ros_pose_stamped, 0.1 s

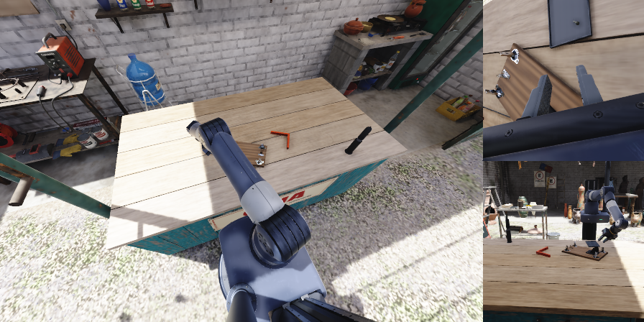R 565 60 845, -50 -51 -70, -33 86 -39, 36. Base. Camera 10 132 1604, 54 -18 -82, -31 -95 0
pose: {position: {x: 0.5646, y: 0.0597, z: 0.8452}, orientation: {x: 0.101, y: -0.917, z: 0.243, w: 0.298}}
gripper: {position: 0.0361}
base: {forward: 0.0000, left: 0.0000, turn_left: 0.000}

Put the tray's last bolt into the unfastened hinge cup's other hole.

pose: {position: {x: 0.5502, y: 0.0619, z: 0.8419}, orientation: {x: 0.167, y: -0.894, z: 0.251, w: 0.333}}
base: {forward: 0.0001, left: -0.0001, turn_left: 0.000}
